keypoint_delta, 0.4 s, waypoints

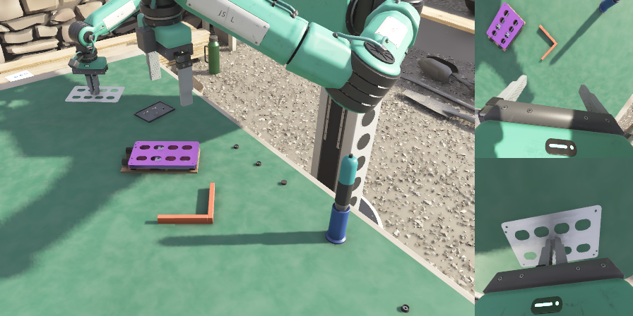R -506 752 1422, 0 100 1, -100 0 3, 7. L -123 377 734, 1 100 1, 57 0 -82, 110. Base. Camera 1527, 0 59 80, 100 0 0

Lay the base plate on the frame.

R503464497492499500506499499 L529521490474496528541503457
